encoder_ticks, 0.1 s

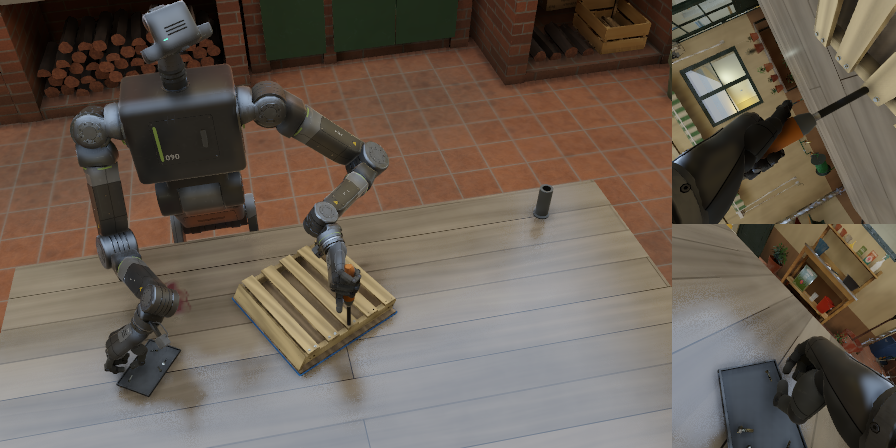R joints 22 3 -25 88 -33 -110 89, 459 -223 20, 2 -10 -99, 23 -97 10, 2, tips 17 34 106, 18 60 108, 7 43 74, -10 41 66, -21 39 60. L joints 8 51 -21 122 -11 -58 -17, 494 382 194, 57 75 -32, -78 62 7, 0, tips 66 -96 78, 22 -30 71, 6 -28 61, -11 -27 54, -28 -40 69. Torso joints 324. Base. Camera 1534 163 1415, -72 10 -68, 18 98 -4
2296,2086,1759,3046,1675,800,3058,2,17,34,106,18,60,108,7,43,74,-10,41,66,-21,39,60,2136,2632,1806,3432,1926,1390,1859,0,66,-96,78,22,-30,71,6,-28,61,-11,-27,54,-28,-40,69,324,0,0,2048

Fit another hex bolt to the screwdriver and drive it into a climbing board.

2297,2086,1758,3045,1675,799,3058,2,18,35,106,18,60,108,7,43,74,-10,41,65,-21,39,59,2129,2628,1803,3425,1909,1396,1862,0,64,-95,80,22,-29,67,6,-31,59,-11,-28,51,-28,-40,67,324,0,0,2048
